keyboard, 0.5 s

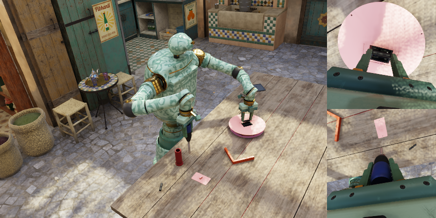R 27 890 1148, 0 100 0, -63 0 -77, 37. L 433 1106 1517, -7 100 -2, 97 7 24, 48. Base. Camera 1173, -6 54 84, 99 11 0

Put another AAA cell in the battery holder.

R> x17 L> f11 q1 x10
